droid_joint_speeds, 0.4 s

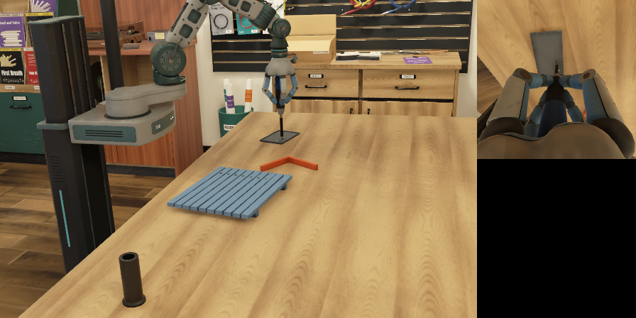R joints -50 17 28 100 0 53 98, 507 343 917, 0 0 -100, 42 -91 0, 24, tips 0 -22 155, 20 0 155, 0 21 155, -21 0 155. Torso joints 597. Base. Camera 994 -1666 1400, -30 90 -32, 95 30 -5

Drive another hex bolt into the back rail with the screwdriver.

[0.00, -0.01, 0.05, -0.02, 0.00, -0.03, 0.01, 0.94, 0.000, 0.000, 0.000, 0.000, 0.000, -0.003, 0.003, 0.001, -0.002, 0.000, 0.000, 0.000, 0.000, 0.000, 0.000, 0.000]
